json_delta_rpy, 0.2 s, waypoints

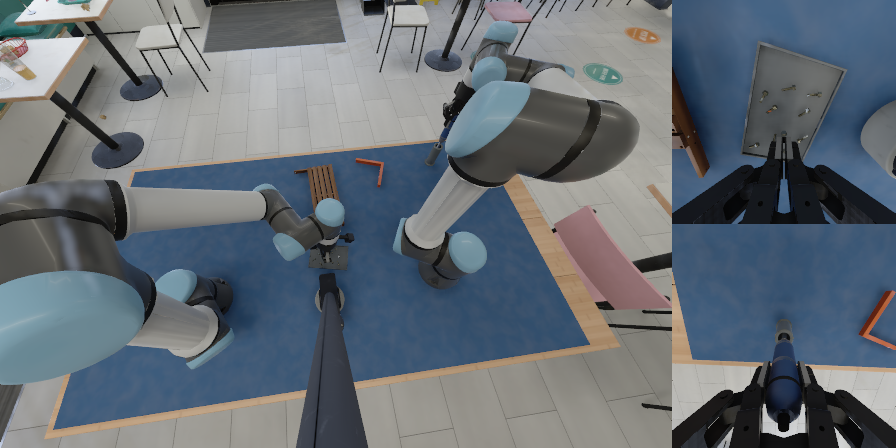R 564 -547 237, 0 0 -100, -5 100 0, 30. L 165 3 54, -5 12 -99, -100 -7 4, 2. Camera -99 -8 843, 43 -6 -90, -13 -99 0

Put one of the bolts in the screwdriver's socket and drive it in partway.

{"right": {"position": {"x": 0.0, "y": -0.1, "z": 45.2}, "grip": 0.00}, "left": {"position": {"x": 13.1, "y": 6.4, "z": 11.9}, "rotation": {"roll": -2.9, "pitch": 5.5, "yaw": -4.6}, "grip": 0.00}}
